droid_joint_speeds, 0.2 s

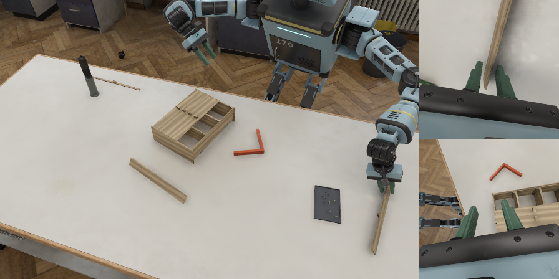R joints 117 57 -66 96 125 -82 -48, 518 -217 302, 0 71 -71, 100 0 0, 44. L joints 118 61 -108 69 71 -78 -162, 545 611 34, -4 43 -90, 6 -90 -43, 25. Torso joints 364. Base. Camera 1469 439 1107, -54 -38 -75, -56 83 -2

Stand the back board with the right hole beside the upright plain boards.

[0.00, 0.00, 0.00, 0.00, 0.00, 0.00, 0.00, 0.60, -0.04, -0.04, 0.00, -0.07, 0.01, 0.04, -0.02, 0.74, 0.000, 0.000, 0.000, 0.00]
